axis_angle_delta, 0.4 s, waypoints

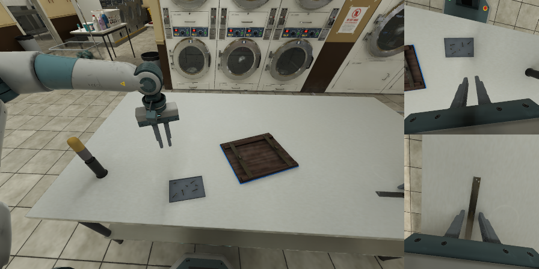R 445 -823 19, 0 0 -100, 100 0 0, 42. L 522 168 180, 0 0 -100, -34 94 0, 21. Base. Camera 137 2 610, 72 4 -70, 5 -100 0

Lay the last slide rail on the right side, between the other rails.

right position: 0.0 0.0 -0.1; rotation: -0.08 -0.66 -0.74 0.2
left position: 0.0 0.0 0.0
base: 0.0 0.0 0.0
